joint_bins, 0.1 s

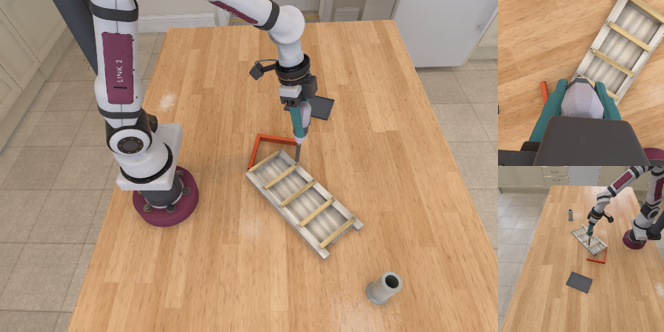R joints -20 12 116 -27 50 41, 361 91 952, 21 -9 -97, -42 -91 0, 33. Camera 282 -392 1489, -7 57 -82, 100 3 -6

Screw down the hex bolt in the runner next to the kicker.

128 130 130 128 124 131 73
